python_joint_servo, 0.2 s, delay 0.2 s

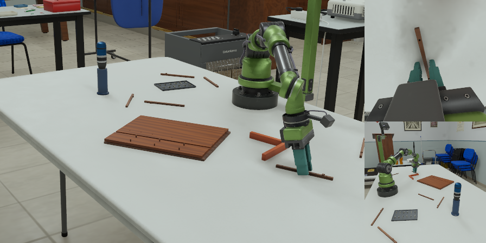R joints -53 67 4 44 -11 74 96, 318 535 16, -11 22 -97, -91 -41 1, 20. Camera 1341 1396 598, -55 -76 -33, -81 58 2
arm.servo_j([-0.934, 1.170, 0.073, 0.766, -0.195, 1.284, 1.675])
arm.gripper.move(0.020)

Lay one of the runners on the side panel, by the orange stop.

arm.gripper.move(0.016)
